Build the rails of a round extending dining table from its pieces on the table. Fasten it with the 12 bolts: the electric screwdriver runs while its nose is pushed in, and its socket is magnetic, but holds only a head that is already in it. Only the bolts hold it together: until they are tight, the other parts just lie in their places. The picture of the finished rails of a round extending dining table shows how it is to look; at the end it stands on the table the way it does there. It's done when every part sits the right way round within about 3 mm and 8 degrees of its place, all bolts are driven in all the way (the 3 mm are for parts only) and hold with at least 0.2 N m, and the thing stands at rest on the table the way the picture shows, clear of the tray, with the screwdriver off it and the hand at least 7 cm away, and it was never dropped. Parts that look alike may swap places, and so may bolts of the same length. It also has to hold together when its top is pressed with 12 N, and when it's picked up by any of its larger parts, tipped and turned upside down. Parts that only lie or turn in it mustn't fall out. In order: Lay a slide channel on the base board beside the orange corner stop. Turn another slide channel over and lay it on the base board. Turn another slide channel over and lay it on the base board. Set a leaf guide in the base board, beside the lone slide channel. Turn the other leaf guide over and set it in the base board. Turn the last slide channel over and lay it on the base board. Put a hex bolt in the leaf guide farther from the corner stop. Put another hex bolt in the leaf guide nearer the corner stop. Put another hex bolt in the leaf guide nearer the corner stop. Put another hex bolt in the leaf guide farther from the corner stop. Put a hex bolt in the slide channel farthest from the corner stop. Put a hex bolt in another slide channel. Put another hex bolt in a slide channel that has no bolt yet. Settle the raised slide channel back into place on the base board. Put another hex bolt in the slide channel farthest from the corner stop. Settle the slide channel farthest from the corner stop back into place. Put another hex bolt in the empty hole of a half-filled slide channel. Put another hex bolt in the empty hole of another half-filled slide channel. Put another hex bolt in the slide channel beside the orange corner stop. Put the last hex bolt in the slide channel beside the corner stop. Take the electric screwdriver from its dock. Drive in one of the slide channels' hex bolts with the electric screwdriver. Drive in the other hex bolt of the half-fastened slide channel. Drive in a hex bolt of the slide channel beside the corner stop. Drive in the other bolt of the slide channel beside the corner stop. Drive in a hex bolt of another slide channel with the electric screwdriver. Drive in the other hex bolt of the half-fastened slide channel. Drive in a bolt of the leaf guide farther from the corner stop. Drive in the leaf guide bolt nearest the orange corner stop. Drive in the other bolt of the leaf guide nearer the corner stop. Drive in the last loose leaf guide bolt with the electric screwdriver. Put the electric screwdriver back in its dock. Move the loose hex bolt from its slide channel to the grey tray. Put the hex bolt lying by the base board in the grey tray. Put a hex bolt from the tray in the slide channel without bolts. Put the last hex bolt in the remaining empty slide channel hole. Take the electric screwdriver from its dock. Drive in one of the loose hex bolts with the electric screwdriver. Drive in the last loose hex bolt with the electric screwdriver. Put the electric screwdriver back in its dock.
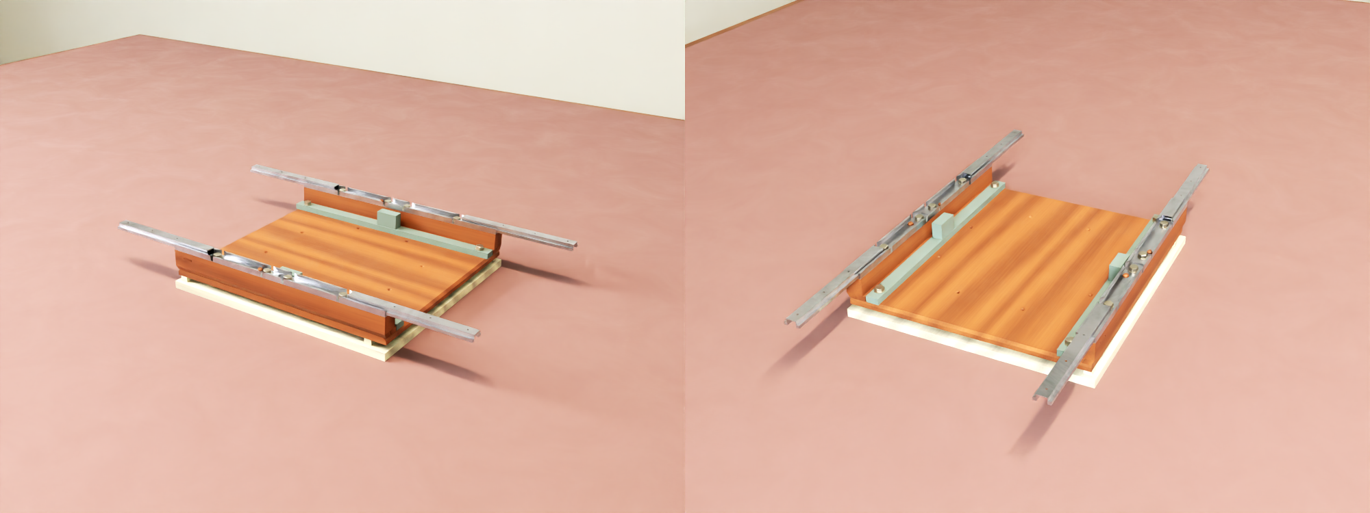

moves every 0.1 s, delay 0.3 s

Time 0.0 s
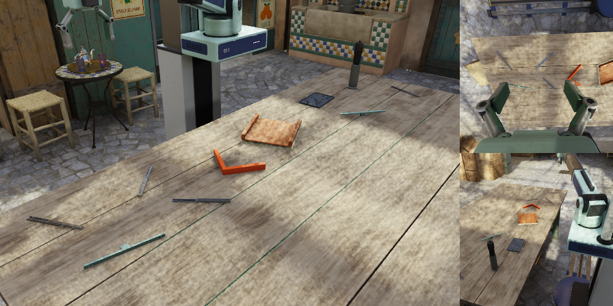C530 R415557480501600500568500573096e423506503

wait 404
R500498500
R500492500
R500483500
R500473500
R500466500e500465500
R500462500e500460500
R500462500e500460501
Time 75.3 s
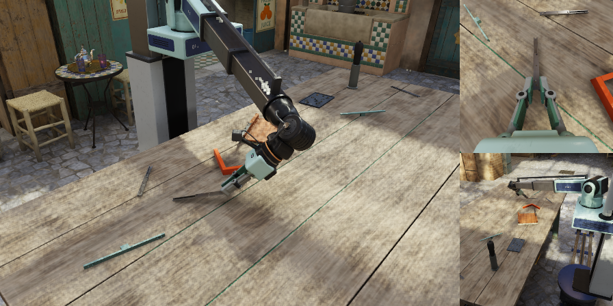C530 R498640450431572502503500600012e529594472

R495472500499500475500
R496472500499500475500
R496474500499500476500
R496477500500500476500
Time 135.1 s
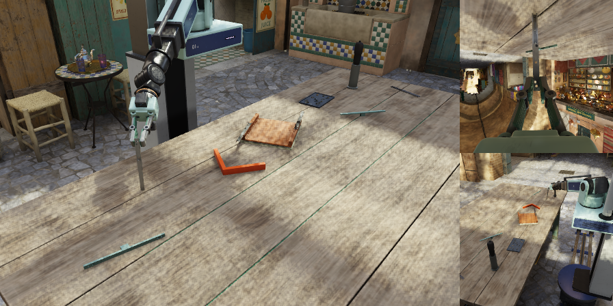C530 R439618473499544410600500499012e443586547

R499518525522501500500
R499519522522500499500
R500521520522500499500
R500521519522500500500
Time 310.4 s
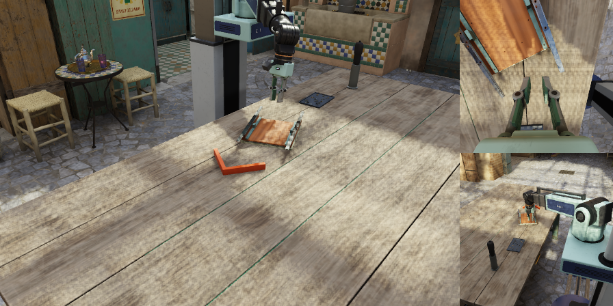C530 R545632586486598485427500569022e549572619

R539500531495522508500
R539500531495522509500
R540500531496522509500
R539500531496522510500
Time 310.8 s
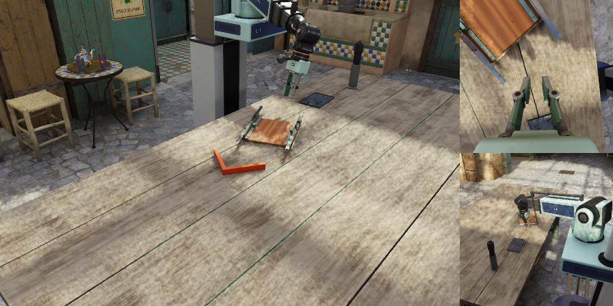C530 R558632596473595482446500584022e565573629

R539500531497522510500
R539500531498521510500
R539500531499521510500
R539500532499522510500
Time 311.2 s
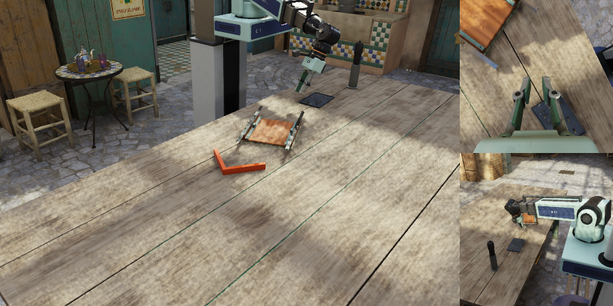C530 R571632606459590486468500595022e583576635

R540500532500522510500
R539501532501522510500
R537504529501520509500
R531509525502518508500
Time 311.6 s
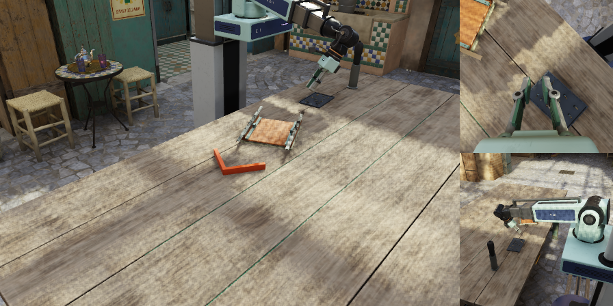C530 R584632616446584495492501600022e600579638

R523518519501513505500
R515524512501509503500
R508524507
R504519502501502501500
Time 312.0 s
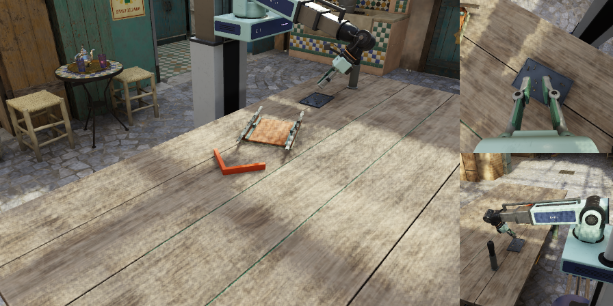C530 R597634627437577510517501599022e618585638

hold
R500506500
hold
hold
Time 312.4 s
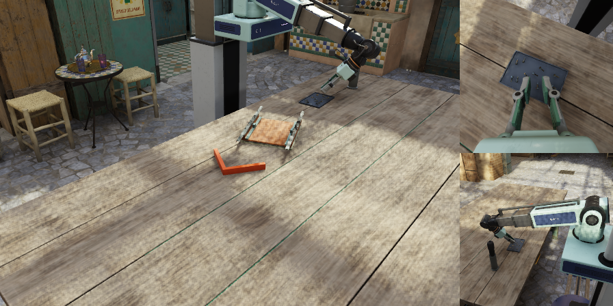C530 R600640630436575514523501597022e620590638

hold
hold
hold
hold
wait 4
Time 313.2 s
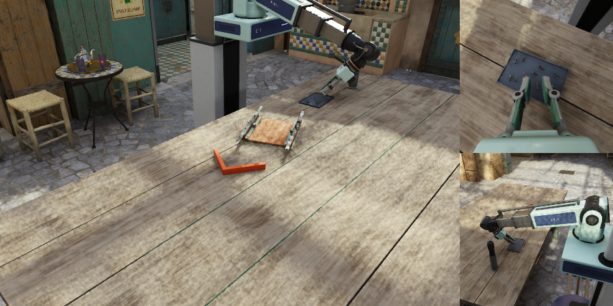C530 R600642630436575515523500597022e620592638

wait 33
R500500500500500500489
hold
hold
hold
hold
R501503500500502500500
R501505500500503500500
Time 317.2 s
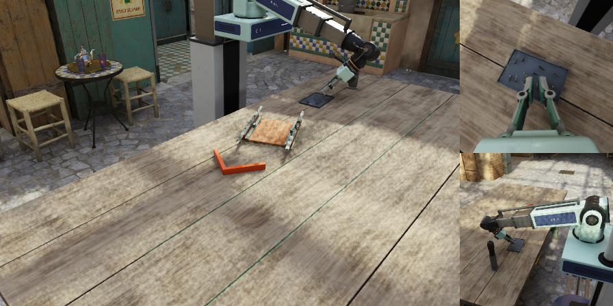C530 R600642630436575515523500597011e620592638

R501507500500504500500
R500507500500504500500
R500507500500505499500
R500507500500505499500
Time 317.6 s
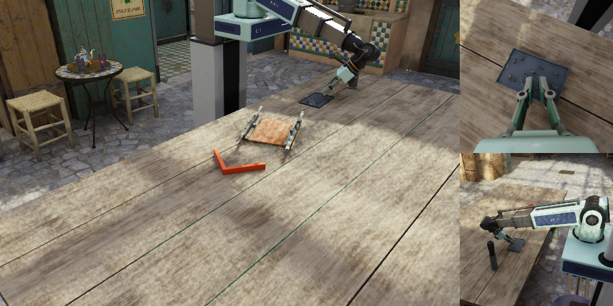C530 R600643630436575516525500597011e620592637

R500508500500504500500
R500508500500503500500
R500508500
R500507499
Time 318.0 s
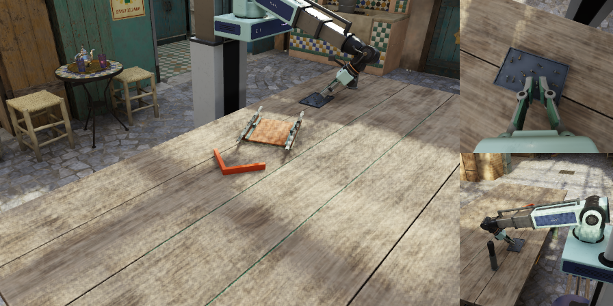C530 R600645630438576520530500595011e620594636

hold
hold
hold
hold
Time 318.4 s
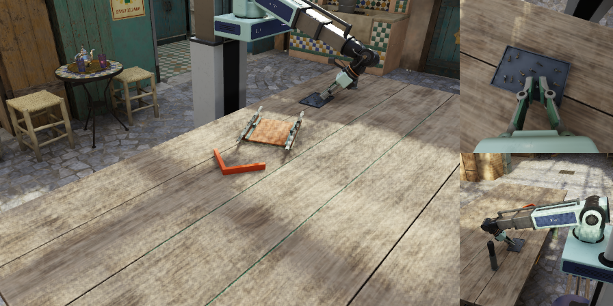C530 R600648630438576521532500595011e620596635

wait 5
R500500500500500500496
hold
hold
R500500500500500500497
hold
hold
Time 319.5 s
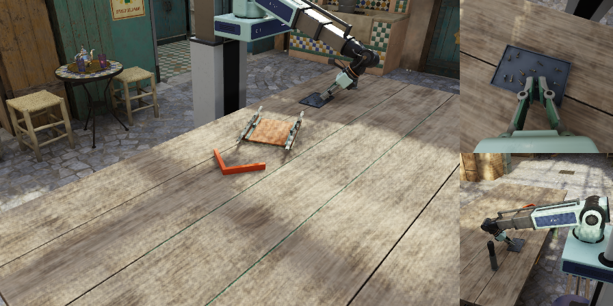C530 R600648629438576521532500595006e620597634

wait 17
R500499500
R500490500
R499478499500500499500
R494464493498500495500
R488457484497500491500
